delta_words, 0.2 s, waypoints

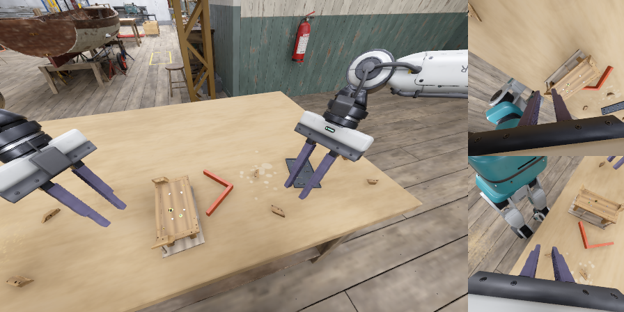R 150 327 239, -32 91 -27, -63 1 78, 30. L -259 327 175, 39 91 -15, 36 0 93, 29. Base. Camera 1252, 0 68 73, 100 0 0

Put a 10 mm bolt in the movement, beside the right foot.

R right 7 near 2 cw 1 L right 6 away 4 cw 1 B500500551
